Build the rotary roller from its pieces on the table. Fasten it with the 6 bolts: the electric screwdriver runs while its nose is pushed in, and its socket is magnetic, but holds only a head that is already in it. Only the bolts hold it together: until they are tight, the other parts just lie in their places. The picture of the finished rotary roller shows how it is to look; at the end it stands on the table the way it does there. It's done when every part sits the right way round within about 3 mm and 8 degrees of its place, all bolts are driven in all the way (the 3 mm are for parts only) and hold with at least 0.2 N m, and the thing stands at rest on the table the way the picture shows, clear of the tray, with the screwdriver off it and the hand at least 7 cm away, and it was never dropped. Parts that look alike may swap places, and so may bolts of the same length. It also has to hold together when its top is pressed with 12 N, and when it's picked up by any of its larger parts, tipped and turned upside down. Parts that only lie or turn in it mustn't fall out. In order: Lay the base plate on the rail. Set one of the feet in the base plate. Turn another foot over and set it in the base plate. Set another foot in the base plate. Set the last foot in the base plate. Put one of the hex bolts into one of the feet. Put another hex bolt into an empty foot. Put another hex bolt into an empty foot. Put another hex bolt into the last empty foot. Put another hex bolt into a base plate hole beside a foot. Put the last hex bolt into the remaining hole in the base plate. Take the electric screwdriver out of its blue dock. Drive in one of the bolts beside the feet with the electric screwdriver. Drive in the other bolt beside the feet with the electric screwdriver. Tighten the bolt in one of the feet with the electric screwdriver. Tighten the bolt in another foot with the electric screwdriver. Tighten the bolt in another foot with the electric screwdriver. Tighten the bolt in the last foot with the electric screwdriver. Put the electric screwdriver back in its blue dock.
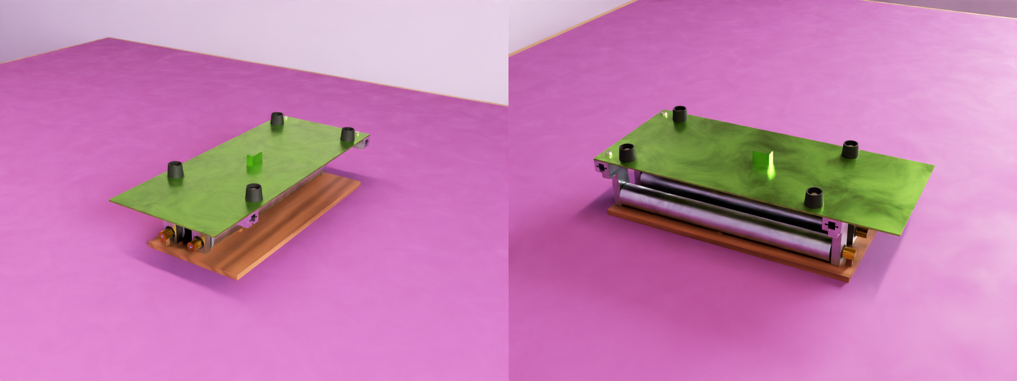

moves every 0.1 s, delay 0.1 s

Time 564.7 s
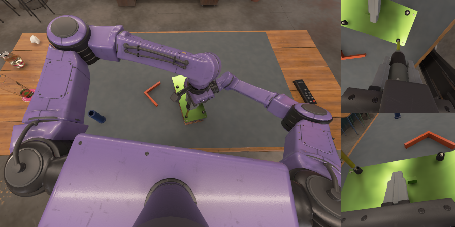C569 R526661335414548480478501597000e606595280 L520621308500600500537500407034e438558323

L500504502
L500504502
L500503502
L500502502
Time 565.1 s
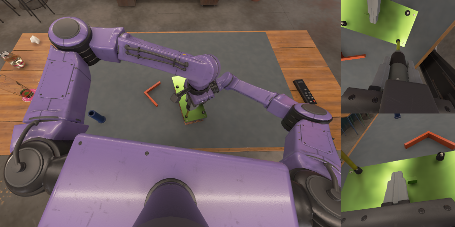C569 R526661335414547480478501597000e605595280 L520623308500600501537501407034e438559323

L500501502
L500501501
hold
L500503501
L500504501
L500505500
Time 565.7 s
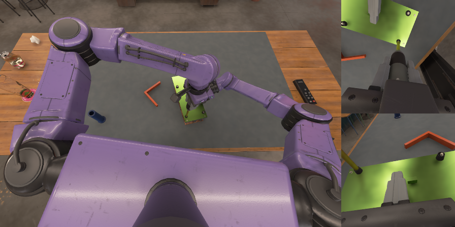C569 R526661335414548480478501597000e605595280 L520623309500600501537501407034e438559323

L500506500
hold
hold
L501504501
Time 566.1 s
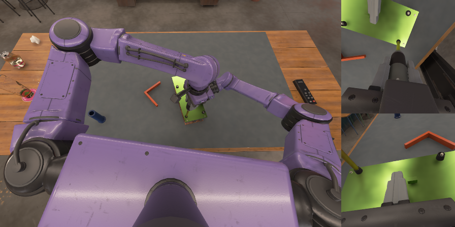C569 R526661335414548480478501597000e606595280 L520624309500600501537501407034e438559323

hold
hold
L500503501
hold
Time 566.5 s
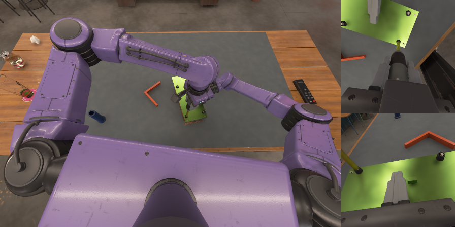C569 R526661335414548480478501597000e606595281 L520624309500600501537501407034e439559323

hold
L500502501
L500500501
L500499500
